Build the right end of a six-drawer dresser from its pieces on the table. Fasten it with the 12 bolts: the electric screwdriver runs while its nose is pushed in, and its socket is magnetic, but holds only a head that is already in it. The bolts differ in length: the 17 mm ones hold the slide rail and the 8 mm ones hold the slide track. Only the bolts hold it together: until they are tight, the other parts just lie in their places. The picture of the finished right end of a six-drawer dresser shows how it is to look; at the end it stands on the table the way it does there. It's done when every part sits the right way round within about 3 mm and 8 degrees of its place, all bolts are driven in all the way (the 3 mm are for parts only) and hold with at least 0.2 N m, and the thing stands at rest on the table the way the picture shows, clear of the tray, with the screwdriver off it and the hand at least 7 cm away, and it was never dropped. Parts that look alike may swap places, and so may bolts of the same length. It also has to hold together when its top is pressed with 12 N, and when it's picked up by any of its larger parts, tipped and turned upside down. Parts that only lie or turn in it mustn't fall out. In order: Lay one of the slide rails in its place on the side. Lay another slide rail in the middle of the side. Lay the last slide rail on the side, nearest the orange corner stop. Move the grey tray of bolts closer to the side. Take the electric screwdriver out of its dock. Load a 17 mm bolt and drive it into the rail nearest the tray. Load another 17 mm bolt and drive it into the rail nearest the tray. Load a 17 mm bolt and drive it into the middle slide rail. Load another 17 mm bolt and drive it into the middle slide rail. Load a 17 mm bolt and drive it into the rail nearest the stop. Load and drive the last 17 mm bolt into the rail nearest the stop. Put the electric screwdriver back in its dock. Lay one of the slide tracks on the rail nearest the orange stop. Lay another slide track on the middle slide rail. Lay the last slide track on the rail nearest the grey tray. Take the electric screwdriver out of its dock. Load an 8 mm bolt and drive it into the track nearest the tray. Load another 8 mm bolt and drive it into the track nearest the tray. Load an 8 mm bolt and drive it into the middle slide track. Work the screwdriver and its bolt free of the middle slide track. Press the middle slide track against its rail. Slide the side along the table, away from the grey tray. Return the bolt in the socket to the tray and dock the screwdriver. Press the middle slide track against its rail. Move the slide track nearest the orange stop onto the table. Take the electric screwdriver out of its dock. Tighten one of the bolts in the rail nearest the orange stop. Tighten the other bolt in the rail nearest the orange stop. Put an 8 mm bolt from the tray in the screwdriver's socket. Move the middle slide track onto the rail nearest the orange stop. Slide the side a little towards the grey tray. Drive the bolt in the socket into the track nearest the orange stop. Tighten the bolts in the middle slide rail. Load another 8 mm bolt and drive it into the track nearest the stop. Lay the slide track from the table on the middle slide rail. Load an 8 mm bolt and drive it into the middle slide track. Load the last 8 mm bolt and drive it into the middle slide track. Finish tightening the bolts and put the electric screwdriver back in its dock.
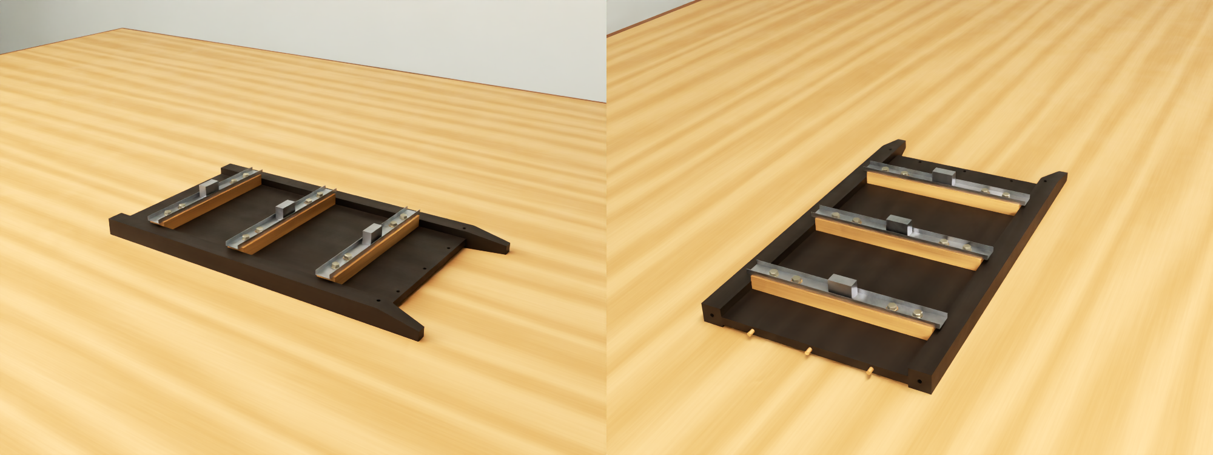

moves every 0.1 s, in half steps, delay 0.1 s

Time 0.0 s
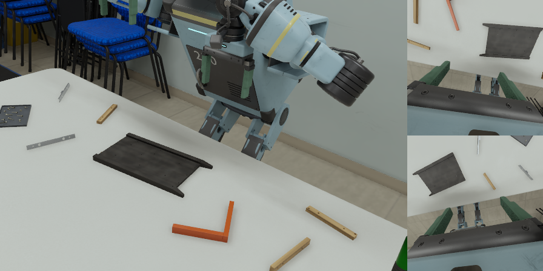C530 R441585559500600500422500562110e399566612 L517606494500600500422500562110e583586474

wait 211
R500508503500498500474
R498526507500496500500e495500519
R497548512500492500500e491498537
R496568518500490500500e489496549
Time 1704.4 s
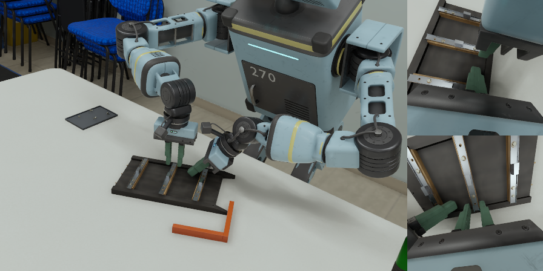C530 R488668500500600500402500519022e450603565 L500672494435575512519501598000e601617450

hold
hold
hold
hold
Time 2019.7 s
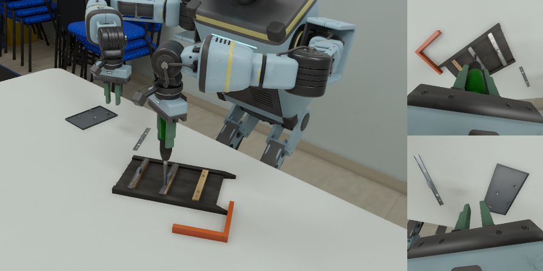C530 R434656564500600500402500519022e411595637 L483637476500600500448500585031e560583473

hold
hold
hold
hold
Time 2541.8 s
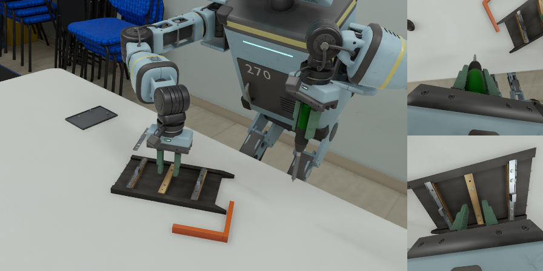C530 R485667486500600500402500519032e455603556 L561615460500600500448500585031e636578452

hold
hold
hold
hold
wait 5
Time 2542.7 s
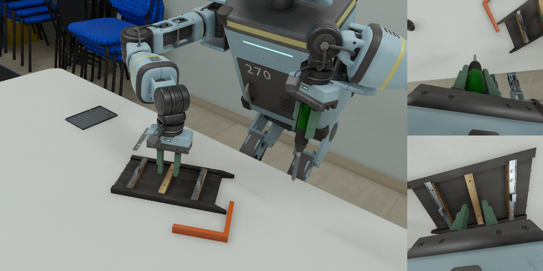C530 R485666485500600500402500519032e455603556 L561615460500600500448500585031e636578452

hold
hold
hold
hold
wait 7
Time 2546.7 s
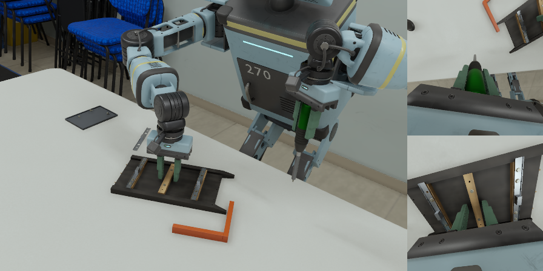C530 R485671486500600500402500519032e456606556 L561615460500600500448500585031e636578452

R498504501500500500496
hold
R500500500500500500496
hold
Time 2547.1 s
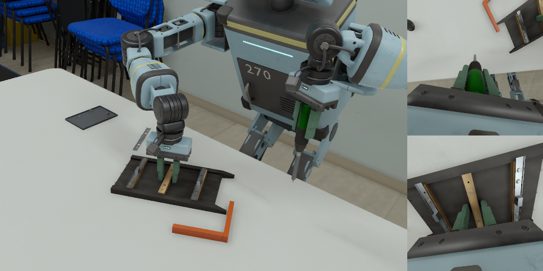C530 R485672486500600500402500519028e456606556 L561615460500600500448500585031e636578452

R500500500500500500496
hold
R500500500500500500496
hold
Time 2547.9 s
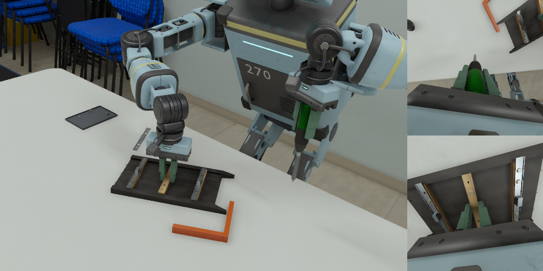C530 R485672486500600501402500519016e456606556 L561615460500600500448500585031e636578452

hold
hold
hold
hold
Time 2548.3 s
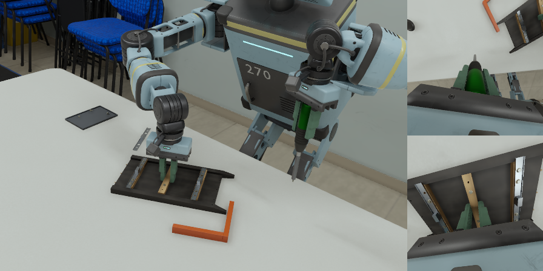C530 R485672486500600501402500519016e456606556 L561615460500600500448500585031e636578452

hold
hold
hold
hold
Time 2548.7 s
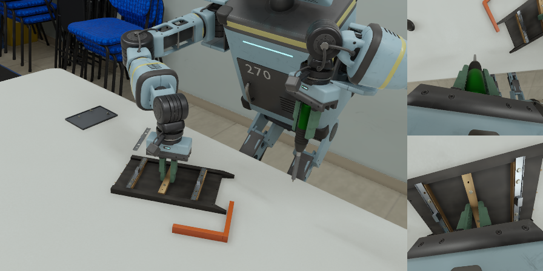C530 R485672486500600501402500519016e456606556 L561615460500600500448500585031e636578452

hold
hold
hold
R494498505
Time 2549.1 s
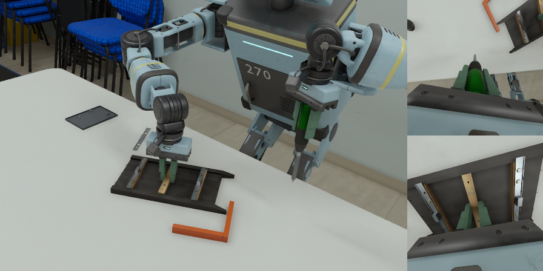C530 R485672486500600501402500519016e456606556 L561615460500600500448500585031e636578452

R488498507
R485498510
R485500510
R485500510
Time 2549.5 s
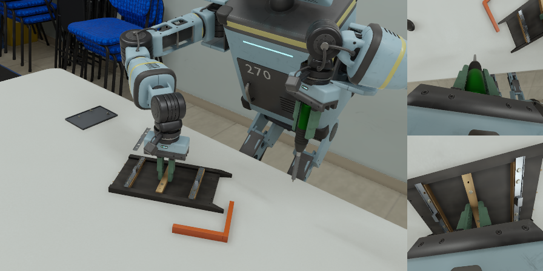C530 R483672487500600501402500519016e454606558 L561615460500600500448500585031e636578452

R485500510
R485500510
R485500510
R486500511
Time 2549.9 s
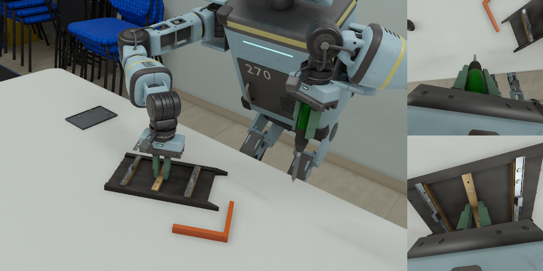C530 R480672489500600500402500519016e452606560 L561615460500600500448500585031e636578452

R487500513
R489500509
R495500504500500500516
hold
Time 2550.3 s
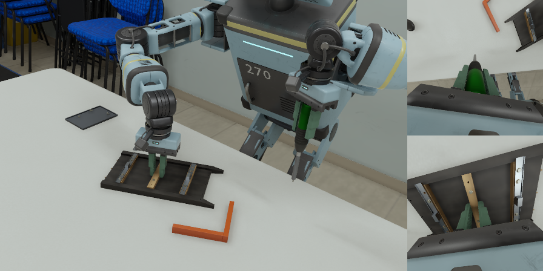C530 R477672491501600500402500519016e451606562 L561615460500600500448500585031e636578452

hold
hold
hold
hold
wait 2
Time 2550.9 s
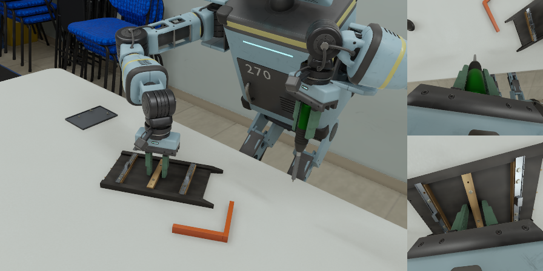C530 R477672491500600500402500519032e451606562 L561615460500600500448500585031e636578452

hold
hold
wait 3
R500494500
R498478501
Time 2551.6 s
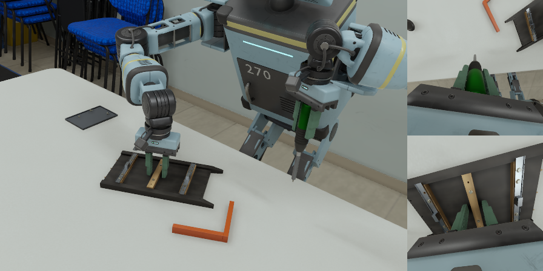C530 R477672491500600500402500519032e451606562 L561615460500600500448500585031e636578452

R493464501500500500518
R479464499
R465476497
R448490498
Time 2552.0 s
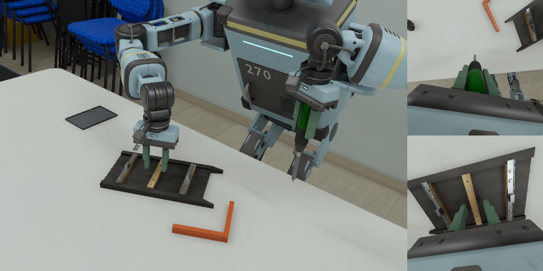C530 R475666491500600500402500519046e450603563 L561615460500600500448500585031e636578452

R438502498
R433506499
R438506498
R443506499
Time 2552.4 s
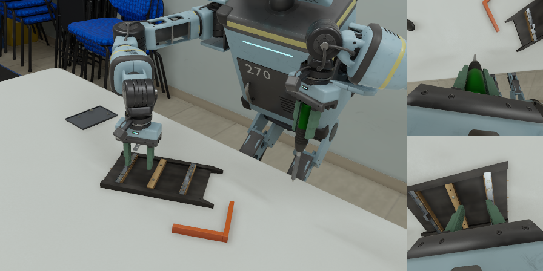C530 R463666491501600501402501519050e448602566 L561615460500600500448500585031e636578452

R458506498
R479504499
R494502499
R500500500
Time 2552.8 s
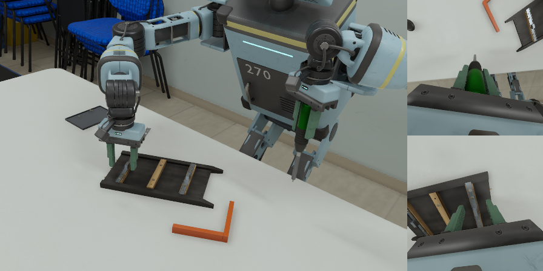C530 R454667490501600501402501519050e447603566 L561615460500600500448500585031e636578452

hold
hold
hold
hold
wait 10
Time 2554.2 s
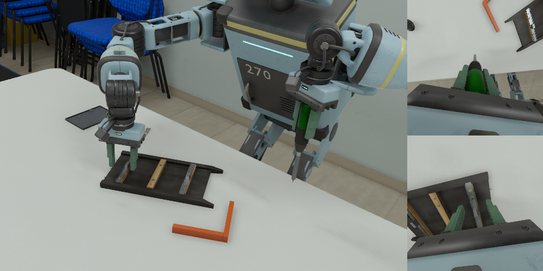C530 R454667490501600500402501519050e447603566 L561615460500600500448500585031e636578452

hold
hold
hold
hold
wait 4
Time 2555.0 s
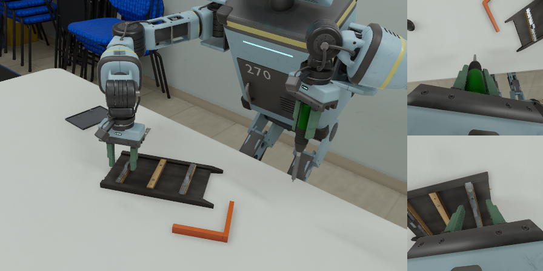C530 R454667490501600500402501519050e447603566 L561615460500600500448500585031e636578452

hold
hold
hold
hold
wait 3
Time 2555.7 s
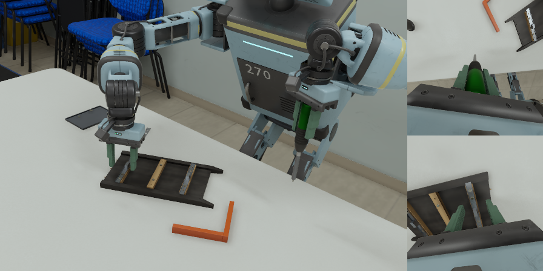C530 R454667490501600500402501519050e447603566 L561615460500600500448500585031e636578452

hold
hold
hold
hold
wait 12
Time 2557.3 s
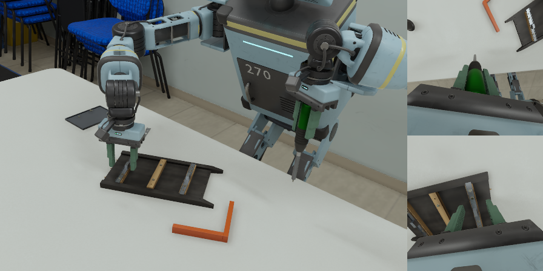C530 R454667490501600500402501519050e447603566 L561615460500600500448500585031e636578452

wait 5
R500496500
R501480504
R498462514500502500480
R497462545500504500500
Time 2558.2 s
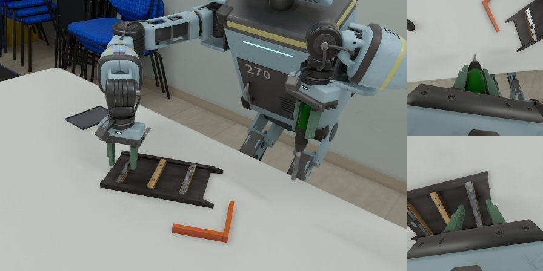C530 R454665490501600500402501519050e447602567 L561615460500600500448500585031e636578452

R496474579500508500500e460480572
R495484598500510500500
R495486603500510500500
R497486606500510500500
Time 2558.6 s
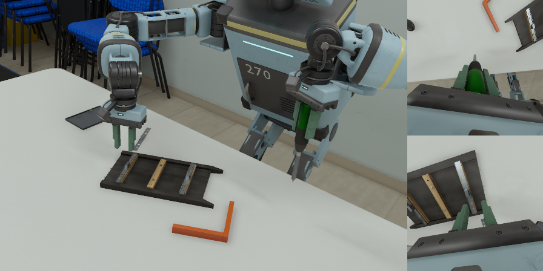C530 R453659505500600500403500524030e440598580 L561615460500600500448500585031e636578452

R500484607502512499500
R503488607502512499500
R501490606502510499500
R499488602502510499500
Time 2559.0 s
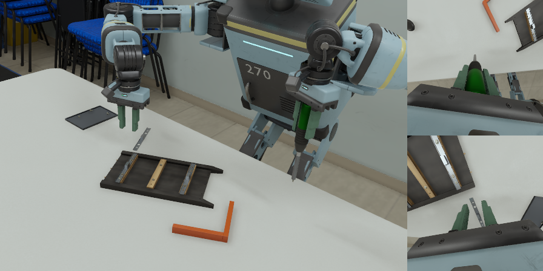C530 R453656527500600500405500532030e434597602 L561615460500600500448500585031e636578452

R500484597502510499500
R500486578502508499500e506486576
R500492556500506500500
R499498528
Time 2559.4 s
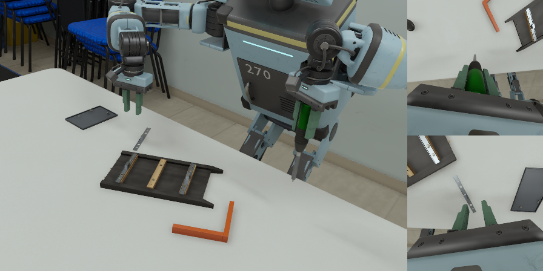C530 R453653547500600500408500538030e435595622 L561615460500600500448500585031e636577452

hold
hold
hold
hold
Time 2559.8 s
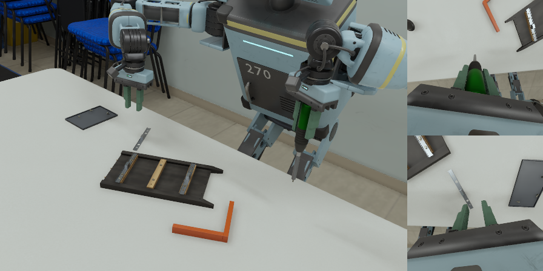C530 R453653551500600500408500540030e435594626 L561615460500600500448500585031e636577452

hold
B500499500
B500495500
B500489500
B501482500
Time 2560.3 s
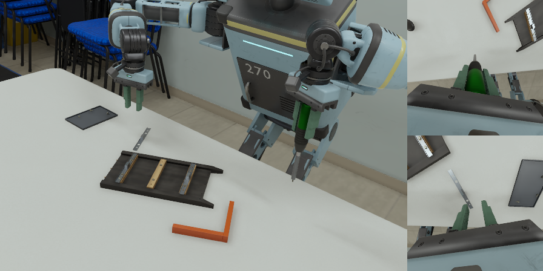C530 R452653551500600500408500540030e435594626 L561615460500600500448500585031e635577452

B501476500
B501472501
B500469501
B501466500
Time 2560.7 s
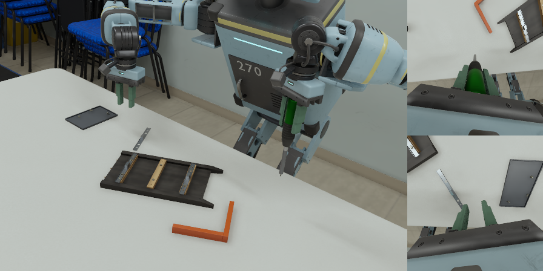C530 R445653557500600500408500539030e427594632 L553615466500600500448500585031e628577458

B501465500
B501465500
B501466501
B501469501
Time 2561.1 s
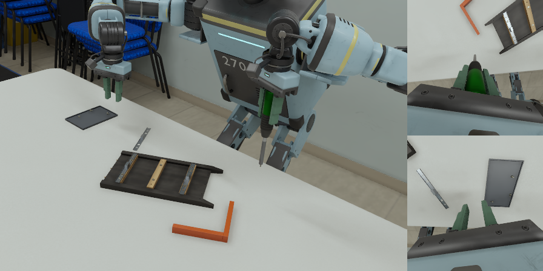C530 R433653566500600500408500539030e415594641 L541615475501600500448500585031e616577467

B500472500
B500476500
B500482500
B501488500
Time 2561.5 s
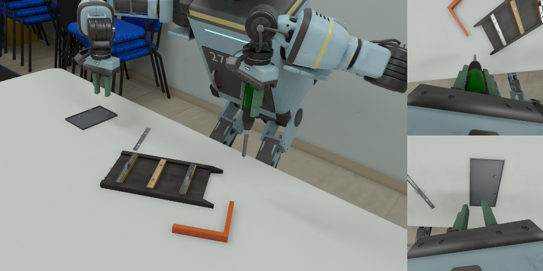C530 R423653574500600500408500539030e405594648 L532615483501600500447500585031e606577475

B501494500
hold
hold
hold
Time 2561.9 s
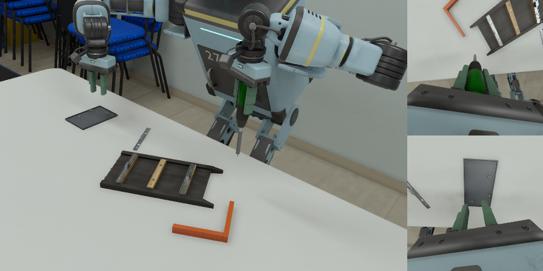C530 R420653575500600500408500539030e403594650 L529615485501600500447500585031e604577477

hold
hold
hold
hold
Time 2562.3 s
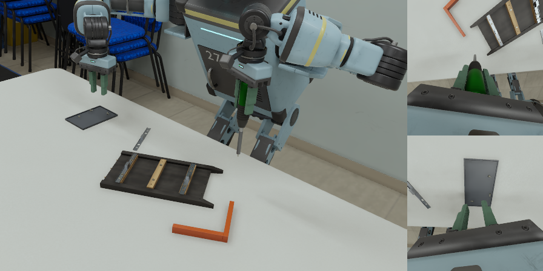C530 R420653575500600500408500539030e403594650 L529615485500600500447500585031e604577477

hold
hold
hold
hold
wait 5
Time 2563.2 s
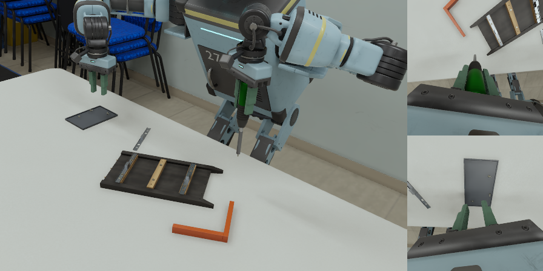C530 R420653575500600500408500539030e403594650 L529615485500600500447500585031e604577477

hold
hold
hold
hold
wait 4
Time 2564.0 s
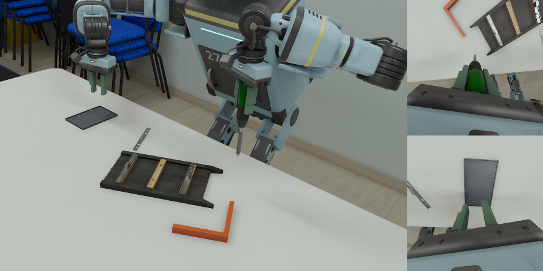C530 R420653575500600500408500539030e403594650 L529615485500600500447500585031e604577477

hold
hold
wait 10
L497500500
L484504495
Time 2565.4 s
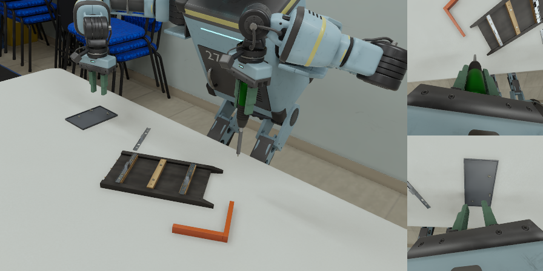C530 R420653575500600500408500539030e403594650 L529615485500600500447500585031e604577477

L467510490
L449516484
L434520478
L424522473
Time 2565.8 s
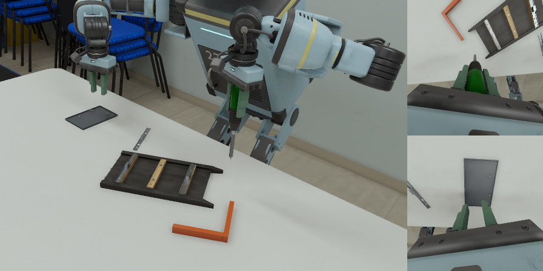C530 R420653575500600500408500539030e403594650 L523617482501600500447500585031e598578476

L421524473
L419526471e426502497
Re500500500 L423528469
L434534473e440510501
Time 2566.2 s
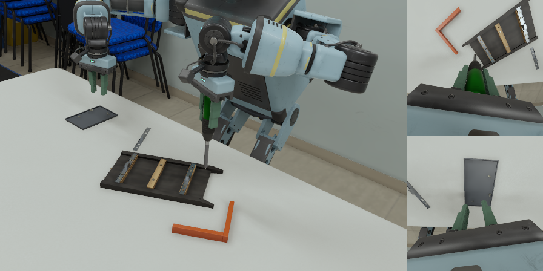C530 R420653575500600500408500539030e403594650 L506623477501600501447500585031e582579474

L451544482
L471534489
L492538496
L499520498
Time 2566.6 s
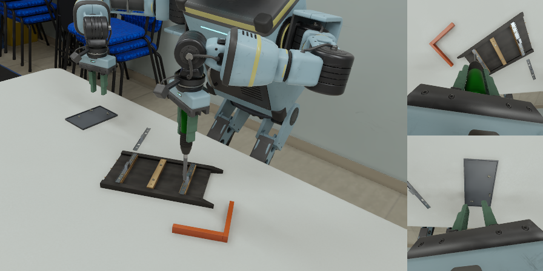C530 R420653575500600500408500539030e403593650 L495631472501600500447500585031e572582474

hold
L501498502
hold
hold
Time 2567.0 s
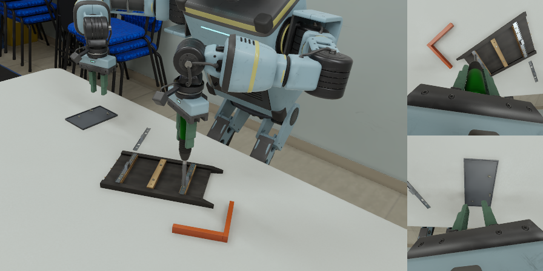C530 R420653575500600500408500539030e403593650 L495634472500600500447500585031e572584474

hold
hold
hold
hold
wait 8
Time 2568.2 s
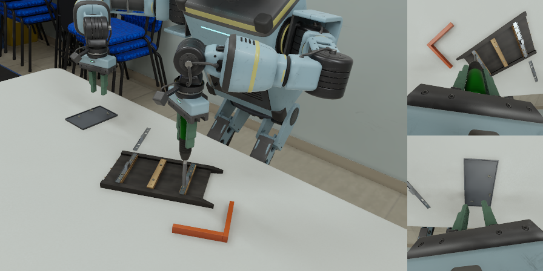C530 R420653575500600500408500539030e403593650 L495634472500600500447500585031e572584474

hold
hold
hold
hold
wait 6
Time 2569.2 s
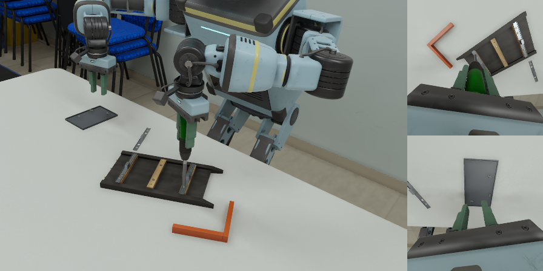C530 R420653575500600500408500539030e403593650 L495634472500600500447500585031e572584474

hold
hold
hold
hold
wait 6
